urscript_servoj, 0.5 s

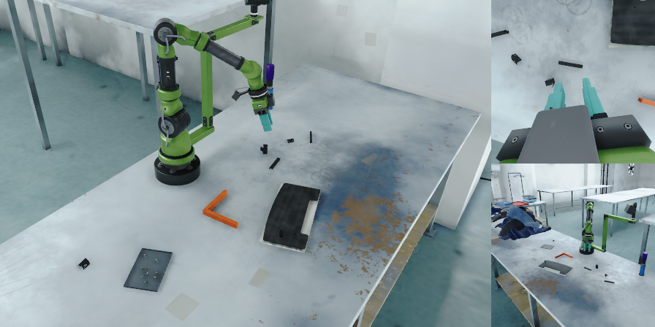R joints -9 -8 36 128 -10 49 2, 237 235 183, 24 17 -96, 48 -88 -3, 32. Camera 996 -1009 1005, -47 68 -56, 81 58 3
servoj([-0.1489, -0.1463, 0.6244, 2.2284, -0.1776, 0.8624, 0.0267])
rq_move(167)

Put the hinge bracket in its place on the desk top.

servoj([-0.2747, 0.1073, 0.8768, 2.3198, -0.7025, 0.5773, 0.8479])
rq_move(166)
